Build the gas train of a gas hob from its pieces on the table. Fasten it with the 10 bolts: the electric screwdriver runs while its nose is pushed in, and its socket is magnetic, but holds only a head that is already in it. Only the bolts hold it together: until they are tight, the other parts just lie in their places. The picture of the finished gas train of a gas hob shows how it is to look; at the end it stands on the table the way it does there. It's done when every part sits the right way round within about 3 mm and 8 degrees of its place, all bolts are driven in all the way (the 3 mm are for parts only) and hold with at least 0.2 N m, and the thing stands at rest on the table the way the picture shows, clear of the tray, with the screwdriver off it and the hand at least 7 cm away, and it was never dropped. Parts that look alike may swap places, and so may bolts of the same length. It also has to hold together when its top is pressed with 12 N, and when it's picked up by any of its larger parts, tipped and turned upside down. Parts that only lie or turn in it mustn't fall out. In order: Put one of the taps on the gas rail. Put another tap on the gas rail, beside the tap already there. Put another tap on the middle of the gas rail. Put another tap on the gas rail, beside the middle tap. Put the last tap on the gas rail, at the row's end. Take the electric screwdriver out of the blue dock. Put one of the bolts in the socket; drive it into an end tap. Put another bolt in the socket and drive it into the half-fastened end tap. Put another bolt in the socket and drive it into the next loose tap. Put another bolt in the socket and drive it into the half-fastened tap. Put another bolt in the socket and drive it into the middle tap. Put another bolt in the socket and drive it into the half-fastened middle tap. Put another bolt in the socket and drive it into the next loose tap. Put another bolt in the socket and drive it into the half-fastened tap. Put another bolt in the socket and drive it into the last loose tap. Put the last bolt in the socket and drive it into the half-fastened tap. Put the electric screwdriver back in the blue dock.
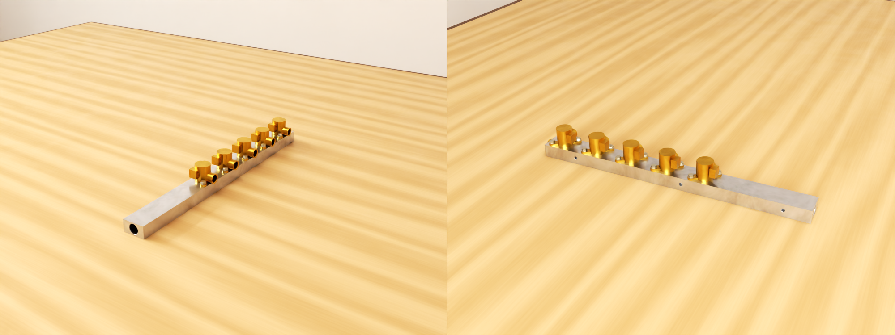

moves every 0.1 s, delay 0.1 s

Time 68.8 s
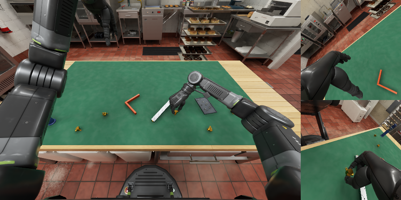C550 R536630338505600493411501455011t515528624i515562626m507545562r490543556l478542551e598582294 L457537369500600501501501400096t515512623i521394624m504394625r487393622l472396602e420548309 E500546

R455500509501485500500
R462504507501488500500
R471509505501491500500
R482514503500494500500
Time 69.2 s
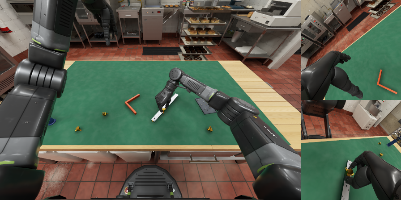C549 R517627345507600494423502436011t515528624i515562626m507545562r490543556l478542551e577577307 L458532372500600501500501400096t515512623i521394624m504394625r487393622l472396602e421543312 E500546

R491515501
R498514500500499500500
R500510499
R500505499
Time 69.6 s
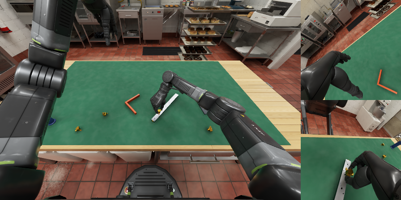C549 R514633346507600494426501433011t515528624i515562626m507545562r490543556l478542551e572579308 L458532372500600501500501400096t515512623i521394624m504394625r487393622l472396602e421543312 E500546

R500502499t501510498
hold
Rt501509498
hold
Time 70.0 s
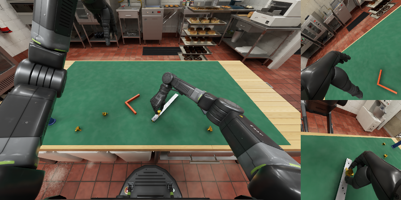C549 R513634346507600494426501433010t515528624i515562626m507545562r490543556l478542551e572580308 L458532372500600501500501400096t515512623i521394624m504394625r487393622l472396602e421543312 E500546

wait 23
Ri502490497
R501500499500499501500
R501502500499499502500
R500504500498499502500
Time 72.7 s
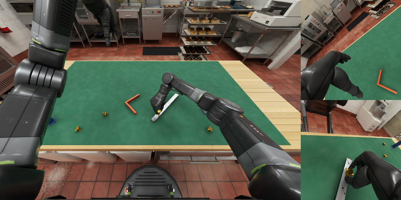C549 R514634346506600494426501433010t515528624i516562626m507545562r490543556l478542551e572580308 L458532372500600501500501400096t515512623i521394624m504394625r487393622l472396602e421543312 E500546

R500504500
R500503499
R501502499
R500502499
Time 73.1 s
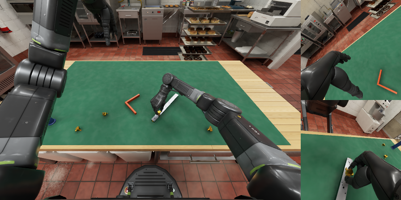C549 R514636346505600493427499432010t515528624i516562626m507545562r490543556l478542551e570580308 L458532372500600501500501400096t515512623i521394624m504394625r487393622l472396602e421543312 E500546

R500502499
R500502499
R501503499
hold
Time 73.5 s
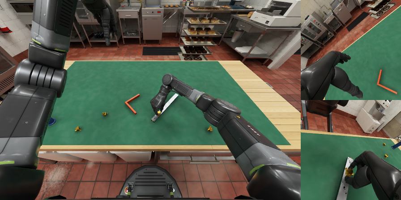C549 R513637346505600493427499432010t515528624i516562626m507545562r490543556l478542551e570581307 L458532372500600501500501400096t515512623i521394624m504394625r487393622l472396602e421543312 E500546

R500499499i501489497
hold
hold
hold
